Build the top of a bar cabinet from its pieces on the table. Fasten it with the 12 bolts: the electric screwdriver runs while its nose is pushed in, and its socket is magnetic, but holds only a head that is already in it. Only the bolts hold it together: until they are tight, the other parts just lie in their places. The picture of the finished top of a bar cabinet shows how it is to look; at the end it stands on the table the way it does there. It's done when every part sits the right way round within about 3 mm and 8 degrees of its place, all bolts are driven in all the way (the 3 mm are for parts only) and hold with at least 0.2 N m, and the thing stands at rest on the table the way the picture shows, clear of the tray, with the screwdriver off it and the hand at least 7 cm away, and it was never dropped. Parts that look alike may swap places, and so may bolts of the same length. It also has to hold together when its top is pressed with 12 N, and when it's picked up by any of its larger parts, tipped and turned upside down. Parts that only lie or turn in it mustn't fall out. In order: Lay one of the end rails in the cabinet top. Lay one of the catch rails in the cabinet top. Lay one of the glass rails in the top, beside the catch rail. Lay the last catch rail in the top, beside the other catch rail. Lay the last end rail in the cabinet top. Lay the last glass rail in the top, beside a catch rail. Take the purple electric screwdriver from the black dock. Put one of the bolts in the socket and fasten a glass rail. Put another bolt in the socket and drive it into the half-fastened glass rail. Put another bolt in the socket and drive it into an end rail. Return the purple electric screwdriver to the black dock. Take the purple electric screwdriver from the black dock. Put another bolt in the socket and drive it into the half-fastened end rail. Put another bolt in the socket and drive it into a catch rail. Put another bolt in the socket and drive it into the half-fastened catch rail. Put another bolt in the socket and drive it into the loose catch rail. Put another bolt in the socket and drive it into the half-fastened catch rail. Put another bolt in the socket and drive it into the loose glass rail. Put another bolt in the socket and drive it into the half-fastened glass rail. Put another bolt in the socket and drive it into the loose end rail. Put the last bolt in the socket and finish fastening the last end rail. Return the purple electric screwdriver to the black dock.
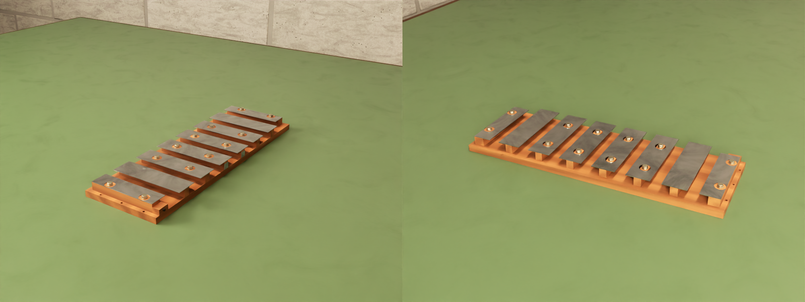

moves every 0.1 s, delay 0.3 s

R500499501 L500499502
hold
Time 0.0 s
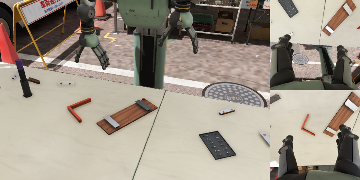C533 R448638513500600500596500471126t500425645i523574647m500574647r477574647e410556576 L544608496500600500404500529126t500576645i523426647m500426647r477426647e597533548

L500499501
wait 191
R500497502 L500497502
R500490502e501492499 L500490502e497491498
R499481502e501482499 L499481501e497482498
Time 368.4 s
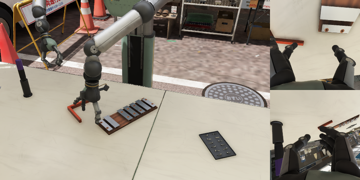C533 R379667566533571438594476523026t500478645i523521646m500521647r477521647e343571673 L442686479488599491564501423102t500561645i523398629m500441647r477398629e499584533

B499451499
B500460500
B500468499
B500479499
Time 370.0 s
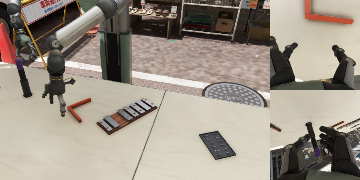C533 R344667577533571437594476523026t500478645i523521646m500521647r477521647e311571683 L406686489488599491564501423102t500561645i523398629m500441647r477398629e466584543

hold
hold
Rm500501500
Rt500492503i500512503m500508502r500511503
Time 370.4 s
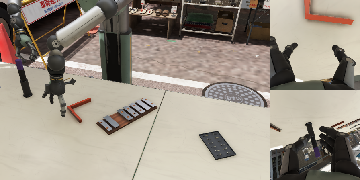C533 R344667577533571437594476523026t500478645i523521646m500521647r477521647e311571683 L406686489488599491564501423102t500561645i523398629m500441647r477398629e466584543

Rt500478505i500537504m500525504r500537504
Rt500457503i500564492m500541503r500564493
Rt500457499i500566481m500541499r500566481
Rt500465495m500530495
Rt500481495r500520486
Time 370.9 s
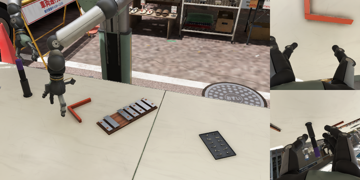C533 R344667577533571437594476523053t500465649i523545651m500536650r477544652e311571683 L406686489488599491564501423102t500561645i523398629m500441647r477398629e466584543

Ri500506494r500507494
Rt500496498i500504496r500505496
Rm500501500
hold
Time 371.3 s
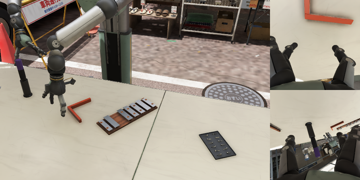C533 R344667577533571437594476523126t500426646i523599632m500573647r477599632e311571683 L406686489488599491564501423102t500561645i523398629m500441647r477398629e466584543

hold
hold
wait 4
R500499500t500502500m500498500
R497501498502500501500t500505500m500495500
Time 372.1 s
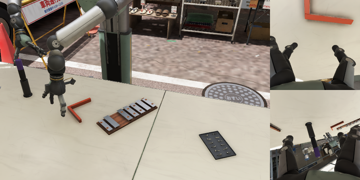C533 R344667577533571437594476523126t500425645i523599633m500574647r477603629e311571683 L406686489488599491564501423102t500561645i523398629m500441647r477398629e466584543

R493503494505500502500t500508500m500492500
R486506487508499504500t500510500m500491500
R478509481511499506500t500510500m500490500
R470511476515499508500t500509500m500490500
R465512474517499508500t500507499m500489499
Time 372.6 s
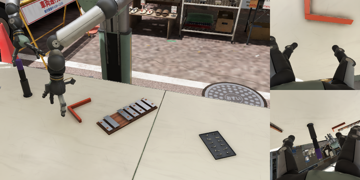C533 R340669574531576442595477522115t500433645i523599633m500565647r477603629e309573679 L406686490488599491564501423102t500561645i523398629m500441647r477398629e466584543

R463512472518499509500t500506499m500489499
R463512473519500509500t500506500m500489500
R464511473519500509500t500507500m500489497
R467511474518499509500t500508500m500489492e510506425
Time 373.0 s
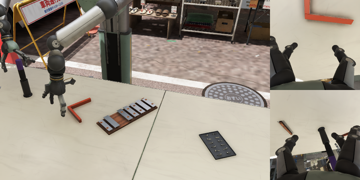C533 R327674564524588460597483519095t500441645i523599633m500554647r477603629e307578665 L406686489488599491564501423102t500561645i523398629m500441647r477398629e466584543

R470512476517499509500t500509500m500489488
R474513479515499508500t500509497m500490487
R480515485511499506500t500509494m500490492
R485515489507499505500t500509491m500490496
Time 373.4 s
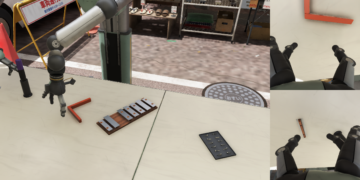C533 R311680552512598485598490517073t500448645i523599633m500539641r477603629e308582636 L406686489488599491564501423102t500561645i523398629m500441647r477398629e467583543

R492512495504500503500t500509489m500490499
R498509500t500509489m500490500
Rt500509492m500495500
R501501501t500508496m500495500
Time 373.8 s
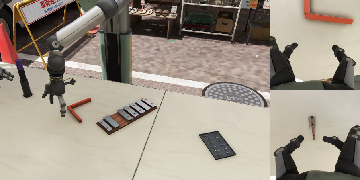C533 R303687546505600500598495517048t500460639i523599633m500526631r477603629e317585613 L406686489488599491564501423102t500561645i523398629m500441647r477398629e467583543

Rt500507499m500495500
R502499501t500506501
Rt500507501
Rt500505500
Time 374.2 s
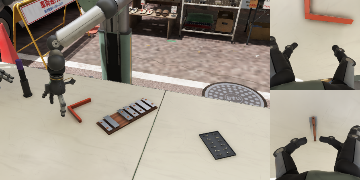C533 R302689546505600501599495516030t500471628i523599633m500518631r477603629e319586610 L406686489488599491564501423102t500561645i523398629m500441647r477398629e467583543

Rt500505500
Rt500505500
Rt500505500
Rt500501499i500504497m500498499r500499501
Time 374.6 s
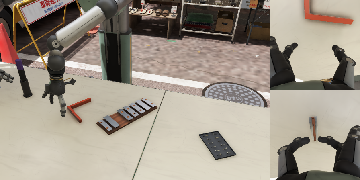C533 R302689546504600501599495517019t500478629i523599633m500515631r477603629e319587610 L406686489488599491564501423102t500561645i523398629m500441647r477398629e467583543

Rt500502497i500502498m500495497r500497502
Rt500502499i500504496m500501500r500499500
Rt500502500i500502498m500502501r500501499
hold
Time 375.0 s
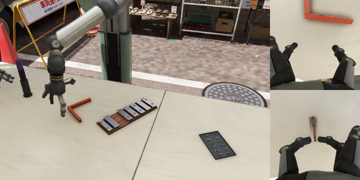C533 R302689546504600501599495517014t500481629i523600631m500513630r477602630e319587610 L406686489488599491564501423102t500561645i523398629m500441647r477398629e466583543

hold
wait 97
R501502501
R501506501
R502511501
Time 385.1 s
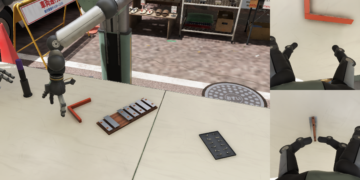C533 R302689546504600501599495517014t500483629i523603629m500515631r477603629e319587610 L406686489488599491564501423102t500561645i523398629m500441647r477398629e467583543

R502516501
R502519501
R502518501
R502513501
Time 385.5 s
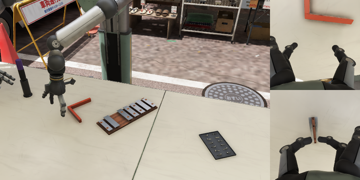C533 R302694546505600501599495517014t500483629i523603629m500515631r477603629e321589608 L406686489488599491564501423102t500561645i523398629m500441647r477398629e466583543

R502508501
R502503501
R502500502
hold
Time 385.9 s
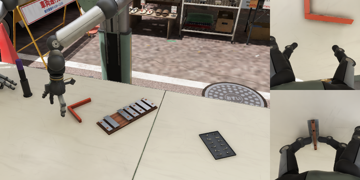C533 R302701545505600501599495517014t500483629i523603629m500515631r477603629e323593606 L406686489488599491564501423102t500561645i523398629m500441647r477398629e466583543

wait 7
R501501501
R501503501
R502504502
R501503502
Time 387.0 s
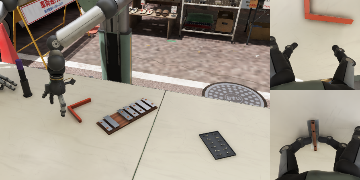C533 R302701546504600501599496517014t500483629i523603629m500515631r477603629e324594606 L406686489488599491564501423102t500561645i523398629m500441647r477398629e466583543

R502498501
hold
Rt500499501
Rt500500501
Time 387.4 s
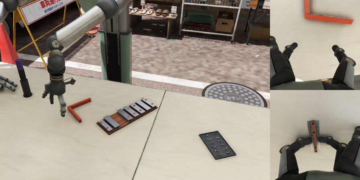C533 R302703546504600500599496517013t500484628i523603629m500515630r477603629e324594606 L406686489488599491564501423102t500561645i523398629m500441647r477398629e466583543

hold
hold
Rt500502501m500497500
R502500501t500505500m500495500
Rm500495500
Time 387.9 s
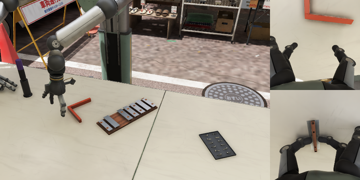C533 R302702546504600501599496517014t500484629i523603629m500515631r477603629e324594606 L406686489488599491564501423102t500561645i523398629m500441647r477398629e466583543

Rt500504500m500495500
R502499501t500498500m500498500
R503495501t500500499i500499501m500497498r500499501
R503490502t500502498i500494505m500494496r500494505
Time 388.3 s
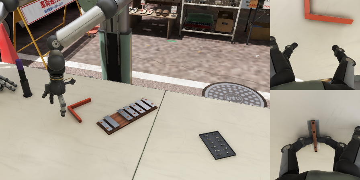C533 R302702545504600501599496516006t500487629i523603629m500511631r477603629e324594606 L406686489488599491564501423102t500561645i523398629m500441647r477398629e466583543

R502486502
R502484502t500504498i500494505r500494505
R502482501i500494505r500494505
R501485501i500493505r500494505
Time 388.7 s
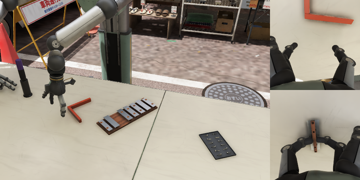C533 R303699546504600501599496517005t500487628i523598633m500509630r477599633e322592607 L406686489488599491564501423102t500561645i523398629m500441647r477398629e466583543

Rt500503499i500493505r500493505
R501497501i500493504
Ri500493504
Ri500494504r500496502
